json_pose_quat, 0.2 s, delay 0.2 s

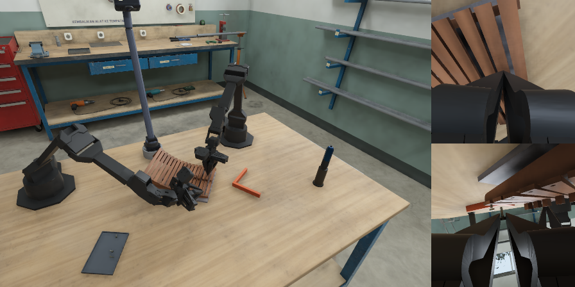R 410 70 60, -15 91 -40, -99 -12 10, 6. L 314 155 48, 14 -22 -97, 85 53 0, 0. Camera 1048 -253 751, -72 43 -54, 49 87 4
{"right": {"position": [0.410, 0.070, 0.060], "rotation": [0.331, -0.607, 0.575, 0.439], "gripper": 0.006}, "left": {"position": [0.314, 0.155, 0.048], "rotation": [0.116, 0.481, 0.867, -0.063], "gripper": 0.000}}

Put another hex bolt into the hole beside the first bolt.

{"right": {"position": [0.410, 0.069, 0.054], "rotation": [0.330, -0.606, 0.575, 0.439], "gripper": 0.001}, "left": {"rotation": [0.117, 0.480, 0.867, -0.063]}}
